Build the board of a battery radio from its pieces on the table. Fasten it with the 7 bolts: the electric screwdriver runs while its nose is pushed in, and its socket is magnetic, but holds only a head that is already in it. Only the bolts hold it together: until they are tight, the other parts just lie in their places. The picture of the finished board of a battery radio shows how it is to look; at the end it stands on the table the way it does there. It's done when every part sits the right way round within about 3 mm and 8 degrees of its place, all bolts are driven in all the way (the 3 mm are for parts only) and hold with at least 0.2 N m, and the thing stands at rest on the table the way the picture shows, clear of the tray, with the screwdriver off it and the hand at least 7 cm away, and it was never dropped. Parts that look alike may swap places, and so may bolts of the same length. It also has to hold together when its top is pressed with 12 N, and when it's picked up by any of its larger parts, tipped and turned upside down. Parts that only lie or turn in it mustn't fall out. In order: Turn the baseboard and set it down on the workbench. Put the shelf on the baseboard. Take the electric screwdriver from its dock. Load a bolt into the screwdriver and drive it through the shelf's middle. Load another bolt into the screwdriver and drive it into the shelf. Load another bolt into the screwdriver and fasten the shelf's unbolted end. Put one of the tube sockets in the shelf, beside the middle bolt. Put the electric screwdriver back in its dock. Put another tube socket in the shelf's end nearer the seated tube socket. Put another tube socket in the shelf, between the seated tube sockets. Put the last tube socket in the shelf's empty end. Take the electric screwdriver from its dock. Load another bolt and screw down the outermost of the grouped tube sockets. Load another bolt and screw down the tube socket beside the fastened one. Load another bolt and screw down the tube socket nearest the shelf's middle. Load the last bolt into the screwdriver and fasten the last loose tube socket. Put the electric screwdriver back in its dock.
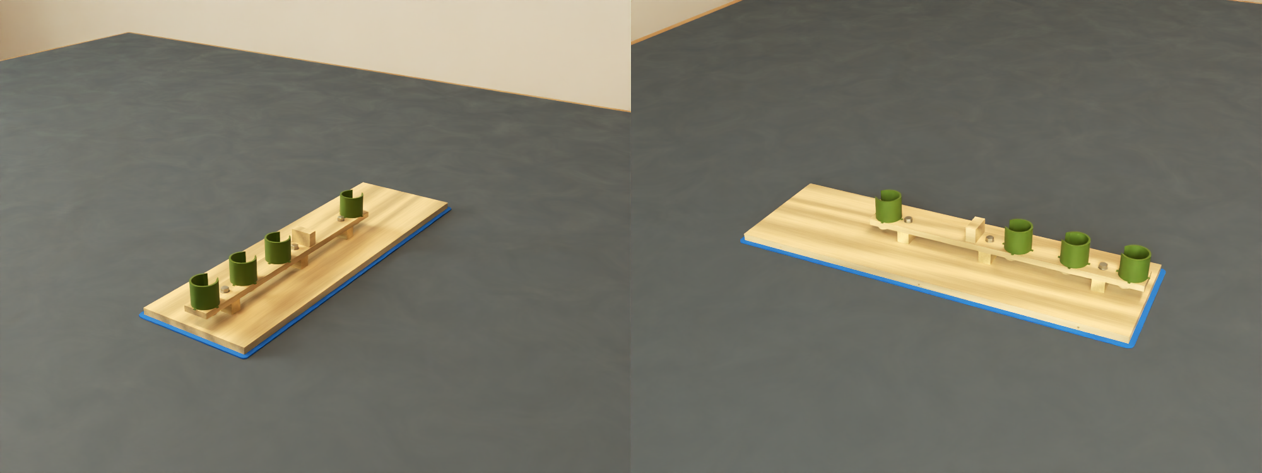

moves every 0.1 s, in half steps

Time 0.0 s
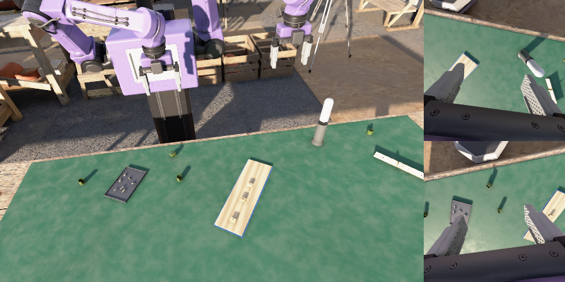C543 R448618438500600500599500511094e367554457 L554608450500600500599500511094e484542496

hold
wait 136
R498500499 L498500499 B500500497
R494500499500502500500 L494500493500502500500 B500500491
R488500497500504500500 L490500482500504500500 B500500483
R480500496500506500500 L482498472500506500500 B500500475
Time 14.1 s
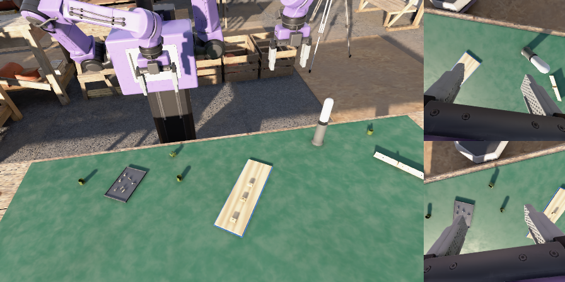C543 R446618437500600500600500509094e365554459 L552608447500600500600500508094e483542494

R474500495500508500500 L476498464500508500500 B500500467
R470500494500508500500 L472498463500508500500 B500500460
R469500497500510500500 L471500463500510500500 B500500454
R471500498500508500500 L471500467500508500500 B500500448
R473498500500508500500 L470500468500508500500 B500500441
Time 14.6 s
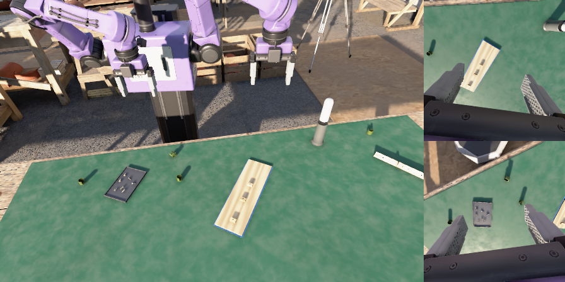C543 R426618436501600500599499486094e352554469 L531608421500600501599500486094e478543485

R475500502500508500500 L469500469500508500500 B500500435
R475500503500508500500 L469498473500508500500 B500500430
R477500502500508500500 L470500476500508500500 B500500426
R479500504500506500500 L472498482498506500500 B500500421
R482498505500506500500 L473500484498506500500 B500500417
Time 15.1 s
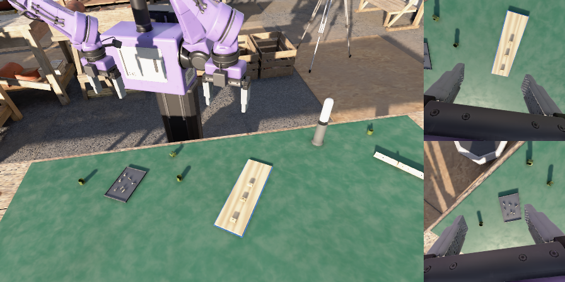C543 R399618440501600500590499457094e337554492 L495608394500600501590500457094e465543473

R484498508500506500500 L474498488498506500500 B500500414
R484498509 L478498491500506500500 B500500412
R489500507500504500500 L479500494 B500500410
R491500506500504500500 L485500496 B500500408
R493500506 L487500497500502500500 B500500408
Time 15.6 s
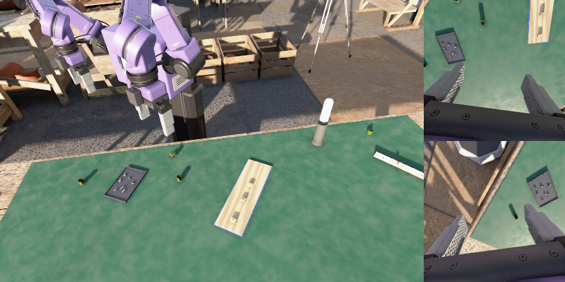C543 R372618455501600500570499429094e329554524 L447608380501600500570500429094e446544464

L491500498 B500500408
B500500408
B500500409
R502500499 L503498501 B500500412
R503500498 L507498500 B500500415
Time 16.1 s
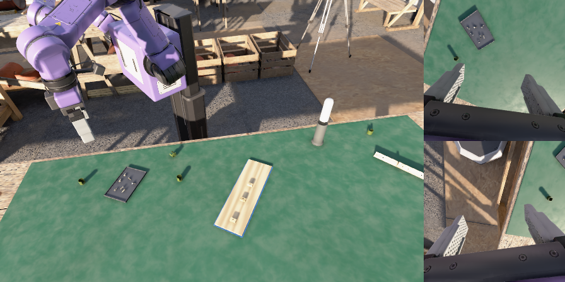C543 R353618476501600499545499411094e334554555 L400608381501600500544500410094e426544461

R505500494500498500500 L513498498500498500500 B500500417
R507500492 L518500496e500500503 B500500421
R506500489500496500500 L520500496500496500500 B500500426
R507500487500494500500 L524500493500496500500 B500500431
R506500484 L527500492500494500500 B500500436
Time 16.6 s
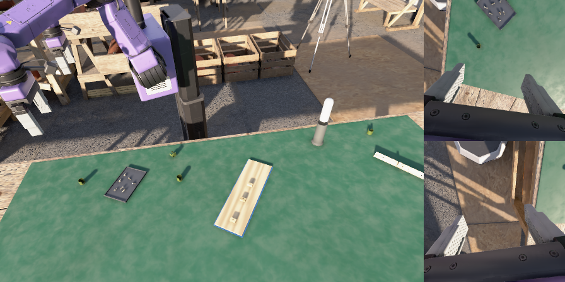C543 R343618495501600499522499403094e345554577 L367608391501600500521500402094e409544464

R507498482500494500500 L530500489500494500500 B500500442
R507498480500494500500 L531500486500492500500 B500500448
R508498479500492500500 L533500484500492500500 B500500454
R508500477500492500500e505496477 L534500481500492500500 B500500461
R508500475500492500500 L537500480500492500500 B500500469
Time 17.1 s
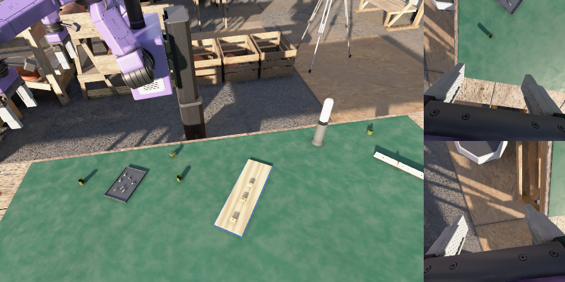C543 R341618505501600499511499401094e355554587 L352608399501600500511500401094e400543467

R509500473500492500500 L541500477500492500500 B500500477
R506500472500490500500 L543500475500492500500 B500500484
R506500471500490500500 L542500475500490500500 B500500491
R505500471500490500500 L541500476500490500500 B497500497
R506500474500492500500 L538500478500492500500 B489500500
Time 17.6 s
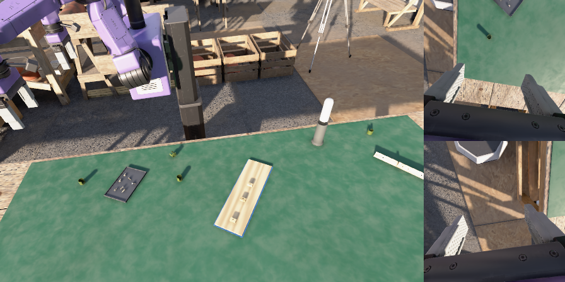C543 R341618504501600500513500401094e358554586 L355608398501600500512500401094e400542468

R508500479 L530500484500494500500 B477500501
R511498487499496502500 L527498491 B464500501
L520496496 B453500501
B444500500
B437500500
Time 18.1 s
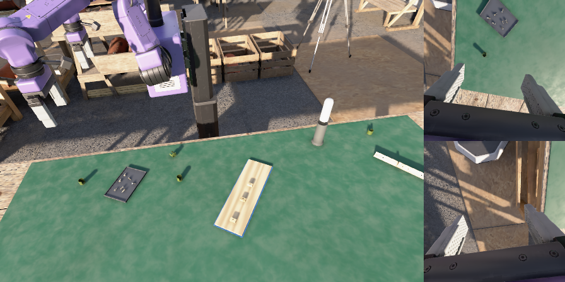C543 R363618504500600499515499401094e376554586 L380608399501600500515500401094e420542470

B432500500
B429500500
B428500500
B429500500
B433500500
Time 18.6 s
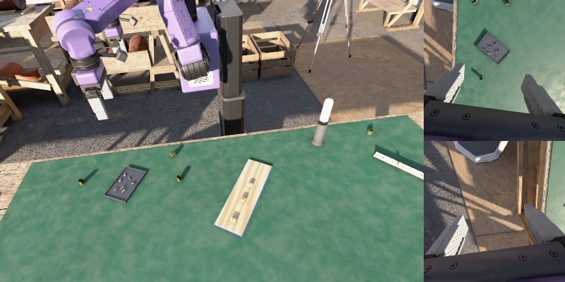C543 R398618510500600499515499401094e411554591 L415608404501600500515500401094e454542475

B438500500
B446500500
B455500500
B467500500
B478500500
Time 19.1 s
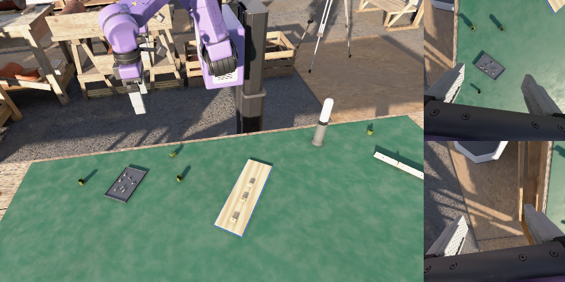C543 R421618513500600499515499401094e436554595 L437608408500600500514500401094e480542478

hold
R495502497 L496502498500498500500e496500504 B498500504
R496502494500498500500 L503502495 B501500510
R502500487500496500500 L516500490500496500500 B500500518
R510498480500494500500 L532500485500494500500e499500502 B500500525
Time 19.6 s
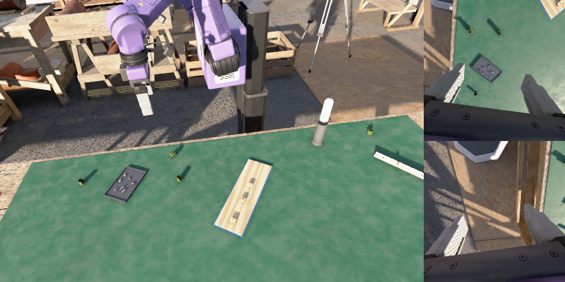C543 R422619511500600499518499402094e437554593 L442608406501600500518500402094e483542479

R513498475500492500500 L543498482500492500500 B500500533
R511500472500492500500 L545500481500490500500 B500500540
R509502473500490500500 L541500482500490500500e501500498 B500500547
R510500476500490500500 L541500483500490500500 B500500553
R513500477500490500500 L542500487500492500500 B500500559
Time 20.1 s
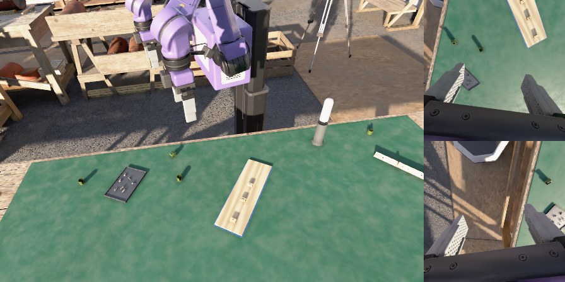C543 R431618492500600500540499408094e430554577 L474608394500600500540500408094e492542475

R514498478500492500500 L543500492500492500500e500500500 B500500565
R513500480500492500500 L541500494500492500500 B500500571
R514500481500494500500 L538500496500492500500 B500500575
R512500484500494500500 L534500497500494500500 B500500579
R515500486500494500500 L533500500500494500500e499500499 B500500582
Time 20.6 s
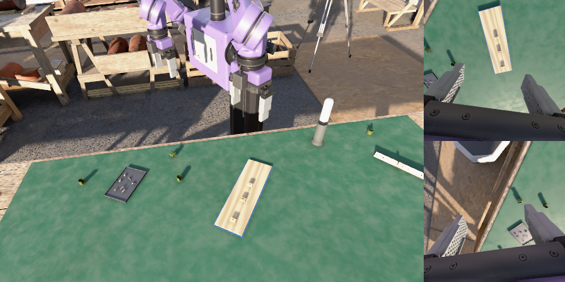C543 R448618471501600500566500425094e424555553 L519608391500600500566500425094e509541473

R512498490498494501500 L528500503 B500500586
R511500492 L525500504500494500500 B500500589
R510500493500496500500 L520498506 B500500591
R509500495 L516498505 B500500591
R508500498500498500500 L512498506499498498500 B500500592
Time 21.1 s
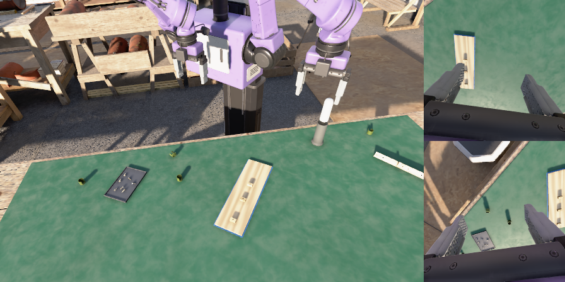C543 R474618454500600500587500451094e425555525 L567608403500600500587500451094e528541476

L508500503 B500500592
R503500501 B500500592
B500500590
R498498500 L496500499 B500500588
R496498501 L494500497 B500500585
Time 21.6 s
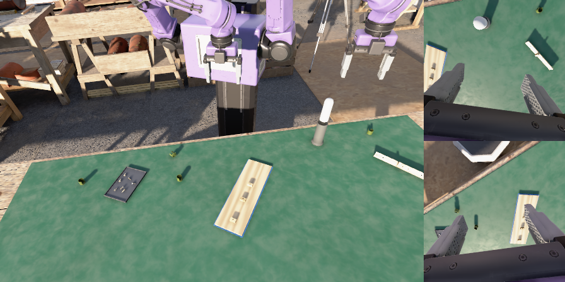C543 R499618448500600500598500478094e433555499 L603608425501600500597499478094e546541486

R492498501500502500500 L489500493500502500500 B500500582
R488500500 L486498490 B500500578
R486500501500504500500 L485498485500504500500 B500500574
R484500500500504500500 L484498482500506500500 B500500568
R482500499500506500500 L483500479500506500500 B500500563
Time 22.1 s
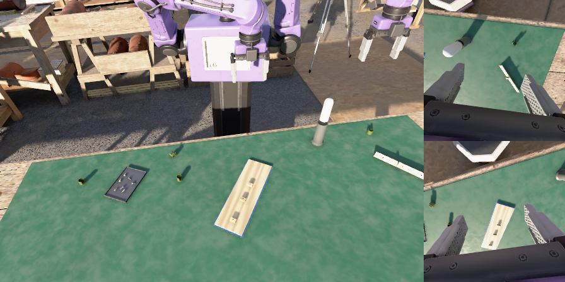C543 R523618449500600500600500505094e444555481 L629608453500600500600500504094e558541497

R480500498500506500500 L480500476500506500500 B500500557
R478500497500506500500 L480500472500506500500 B500500552
R476500495500508500500 L480498469500508500500e500500500 B500500545
R477500494500508500500 L480498466500508500500 B500500537
R475500493500508500500e480494508 L479498465500508500500 B500500530
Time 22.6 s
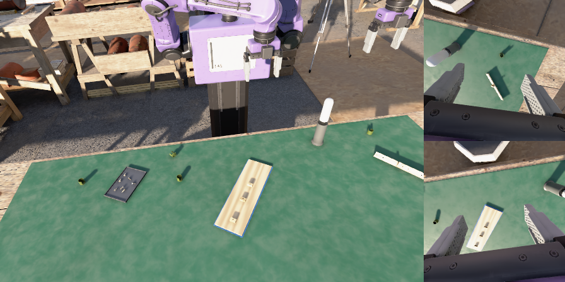C543 R533618451500600500599500516094e451555471 L638608468500600501599500515094e564542505

R472500494500508500500 L477500461500508500500 B500500523
R473500493500508500500 L476500460500508500500e500500500 B500500516
R470500494500510500500 L474500458500510500500 B500500508
R471500492500510500500 L477500459500510500500
R475498493500508500500 L479500464
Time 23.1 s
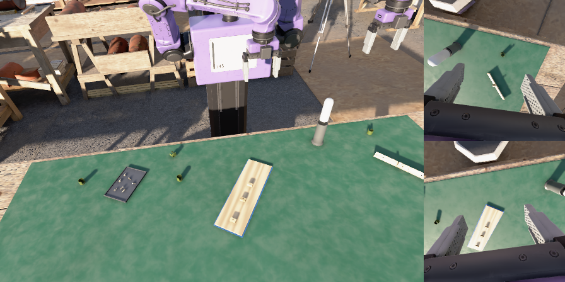C543 R531618450500600500599500514094e450554469 L636608465500600501599499513094e565542507

R480498495500506500500 L483500470500506500500
R488500497
R494500499 L495500491
L497500497
R497500501
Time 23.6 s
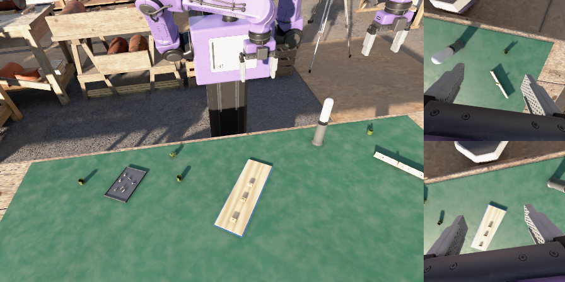C543 R529618450500600500599500511094e447554469 L634608462500600501599499511094e564542506

hold
hold
R502500501 L502498501
hold
hold
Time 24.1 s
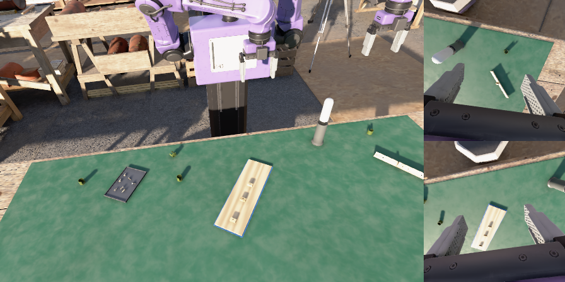C543 R529618450500600500599500511094e447554469 L634608462500600501599499511094e564542506

hold
hold
E493500
E472500
E446500
E428500
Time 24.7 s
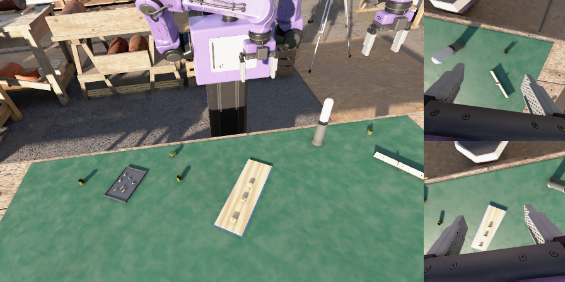C543 R529618450500600500599500512094e447554469 L634608462500600501599499511094e564542506

E433500
hold
hold
hold
hold
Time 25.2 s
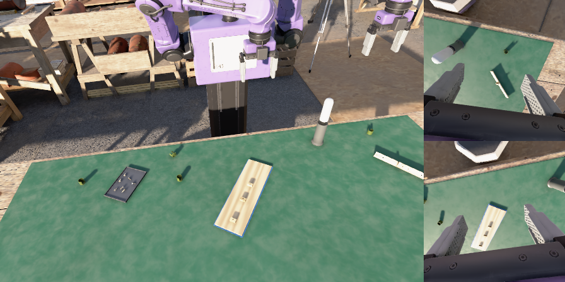C543 R529618450500600500599500512094e447554469 L634608462500600501599499511094e564542506

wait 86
R500500498
R503500492498500498500
R508500479492502495500
R516502462487502491500
R524500440479504486500
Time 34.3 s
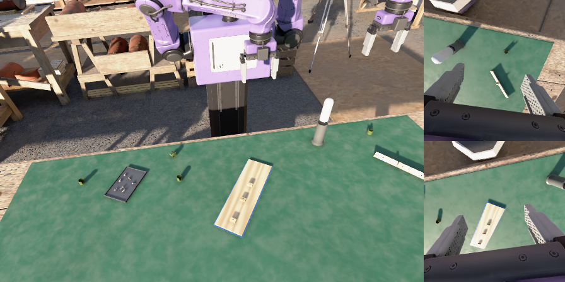C543 R530618447502600497599498511094e448554469 L634608462500600501599499511094e564542506

R533500421472504481500
R541494400464504476500
R549488383459504469500
R556478367453502465500
R562468356448502458500
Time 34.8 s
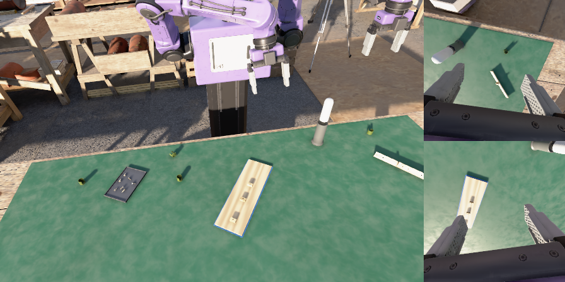C543 R537618431516596477599486510094e448556466 L634608462500600501599499511094e564542506

R567456348444500456500
R569444346441496451500
R570432351439490449500
R571424361437482447500
R570418377439476447500
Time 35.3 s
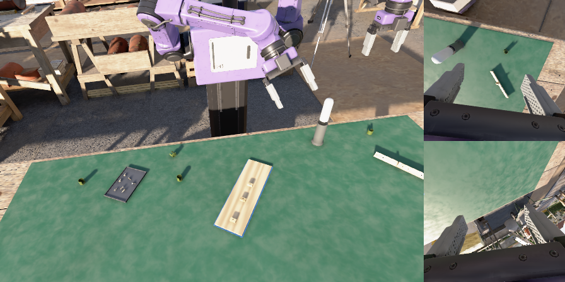C543 R550608401543572446590463521094e449561461 L635608462500600501599499511094e564542506

R567418397441468449500e499532472
R565422422445458454500e501532472
R562434448446450460500e501534472
R555454476451440469500
R546482501458434479500e501542470
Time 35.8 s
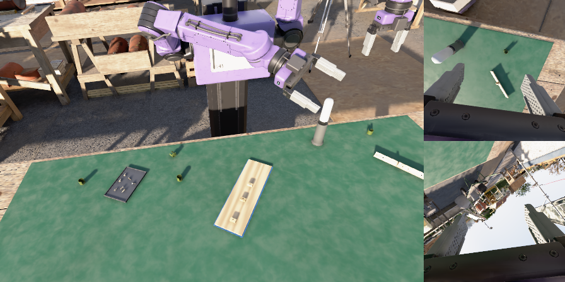C543 R563593383574531440566452558094e449568455 L635608462500600501599499511094e564542506

R537506526465428488500
R532520554476424499500e505538474
R528524579487422509500e512528481
R516528592496422522500e519516490
R500546595502428536500e525512495
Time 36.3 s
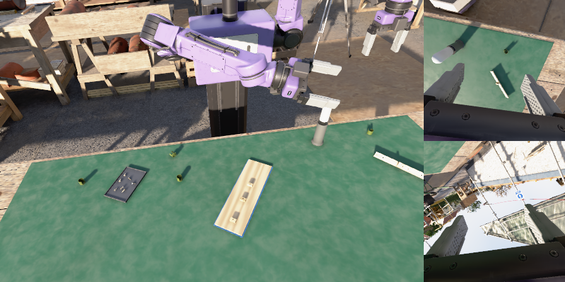C543 R570594390596518478527464589094e451574451 L634608462500600501599499511094e564542506

R477568584506438553500e525510497
R451586563509450567500e525508497
R427596540508462577500e526508497
R408600516505474585500e526506499
R392596496503488589500e526508499
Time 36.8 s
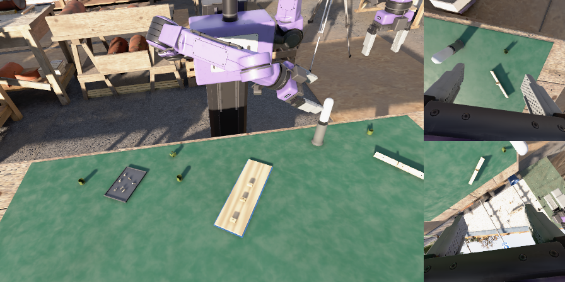C543 R562610404580557517505465594094e455576450 L634608462500600501599499511094e564542506

R384586479499498588500e524506499
R377572465495508586500e522506498
R374554456491514582500e522506498
R379540451490518575500e520504500
R387524452487520569500e518504500
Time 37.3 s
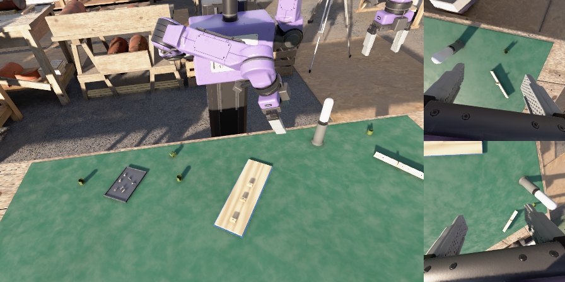C543 R538624398537592513526476594094e459577450 L634608462500600501599499511094e564542506

R396514455485522561500e516504500
R410506460487520551500
R425500466488518541500e512504501
R444496474489514531500
R462496482492510521500
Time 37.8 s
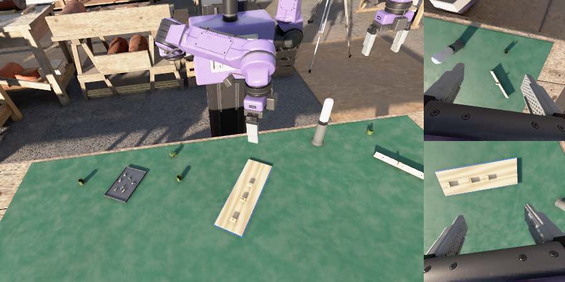C543 R521626390506600502543496590094e461577450 L634608462500600501599499511094e564542506

hold
hold
R498498500
hold
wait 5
R500506500
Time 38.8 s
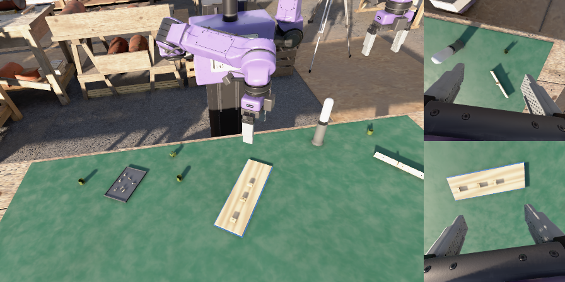C543 R519625389501600500545500589094e462577450 L634608462500600501599499511094e564542506

R498516500500500500460
R498538500500500500460
R498560500500500500460e485518486
R500588500500500500470
R500612500
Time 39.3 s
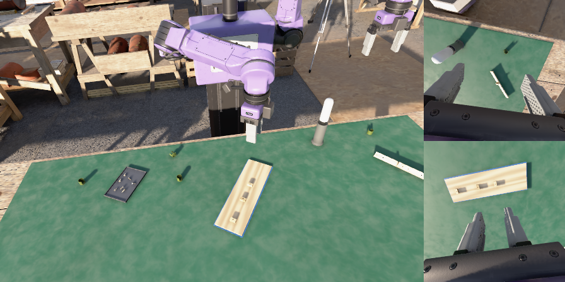C543 R519633389500600500545500589028e460579449 L635608462500600501599500511094e564542506

R500630500
R498640500e490552477
R498638500500500500500
R498632500
R500616500
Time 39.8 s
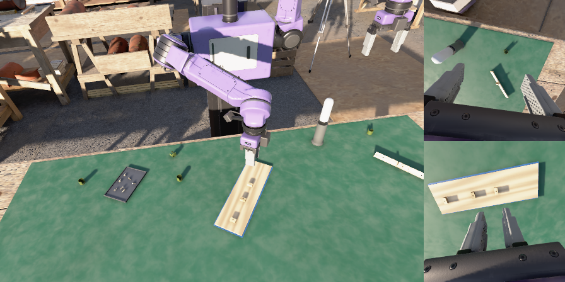C543 R518660389500600500545500589028e458589445 L634608462500600501599500511094e564543507

R500598500
R500574500e503538488
R500550500
R500528500
R500514500 L498500500
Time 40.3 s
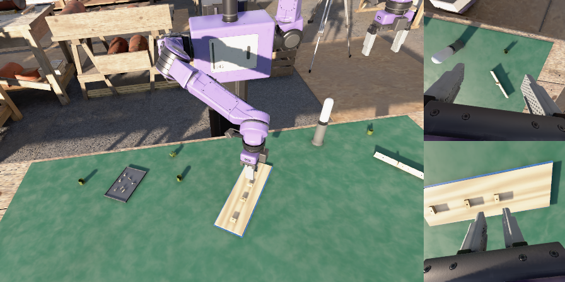C543 R518675389500600500545500589028e459596443 L634608462500600501599499511094e564542506

hold
hold
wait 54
R500502502
R500510502
R499524506
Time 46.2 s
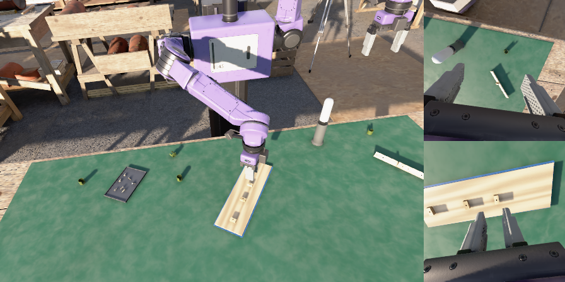C543 R519676389500600500545500589028e459596443 L634608462500600501599499511094e564542506

R497542508
R497554510
R497562510
R499560510
R499554506
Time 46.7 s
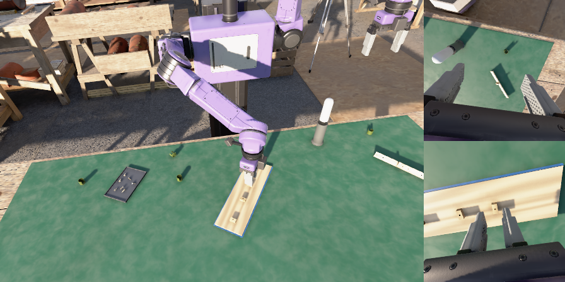C543 R518686391500600500545500589028e460600442 L634608462500600501599499511094e564542506

R500544504
R500534502
R500526500
R498518500
R498512500
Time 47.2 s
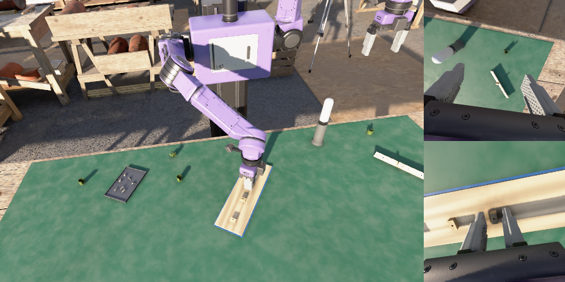C543 R518693391500600500545500589028e461604442 L634608462500600501599499511094e564542506

hold
hold
hold
R500500500500500500472
hold
hold
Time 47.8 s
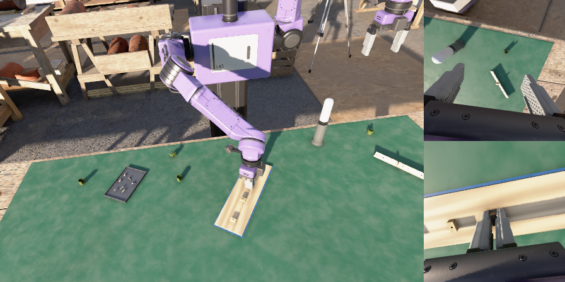C543 R518694391500600500545500589009e461604442 L634608462500600501599499511094e564542506

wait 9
R500498500
R500494500
R500486500e494498499
R500478500
R500470500
R500468500
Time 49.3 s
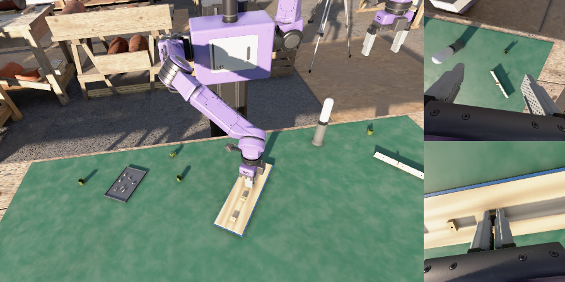C543 R518691391500600500545500589009e460603442 L634608462500600501599500511094e564543507

R500474500
R500480500
hold
hold
hold
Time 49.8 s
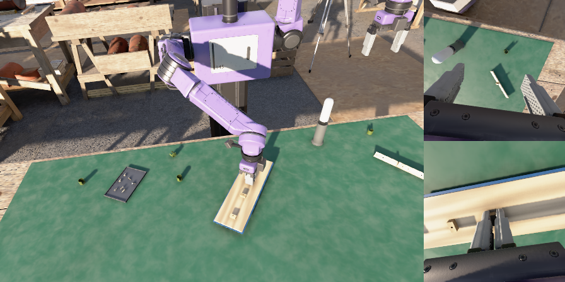C543 R518688391500600500545500589009e460601442 L634608462500600501599499511094e564543507

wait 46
R500498502500498500500
R500498504500494500500
R497498506500488500500
R495500512500478500500
R492500517500468500500
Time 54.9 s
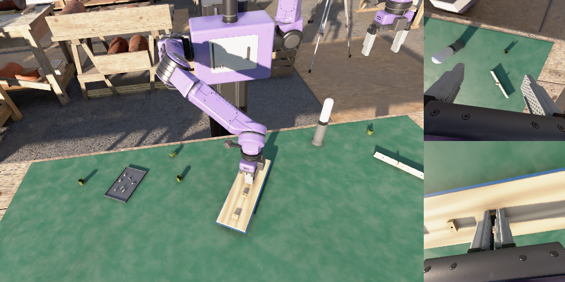C543 R518688392500600500538500592009e459601442 L634608462500600501599500511094e564543507

R491500527500456500500
R490498533500446500500e468492497
R490498539500436500500
R488498541500430500500
R485500543500426500500
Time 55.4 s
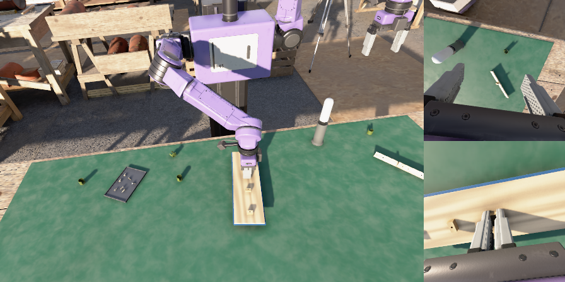C543 R516688398500600500504500600009e453599441 L634608462500600501599499511094e564542506

R485500545500426500500e460500500
R485500545500426502500
R487500545500426502500
R487500545500424500500
R487500545500424500500e464506500
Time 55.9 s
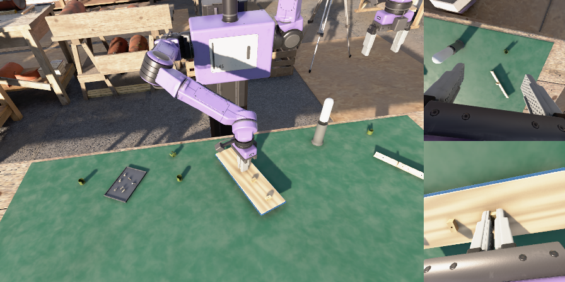C543 R513688407500600500454500589009e445599442 L634608462500600501599500511094e564542506

R485500545500424500500
R485500545500426500500
R485502545500426500500
R485502543500428500500e468512503
R488504539500432500500
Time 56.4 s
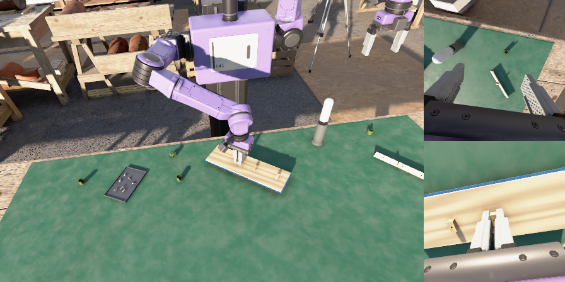C543 R510688416500600500413500549009e438600442 L634608462500600501599500511094e564542506

R490506533502442500500
R491510525500456500500
R494516519500468500500
R497518512500482500500
R499520508
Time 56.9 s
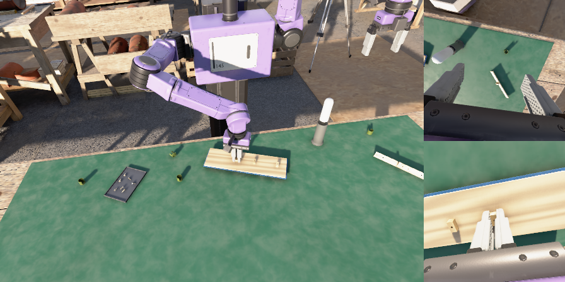C543 R509690421500600500403500525009e435602442 L634608462500600501599500511094e564542506

R500516502500496500500
R500514500
R500510500
R500508502
R500506502
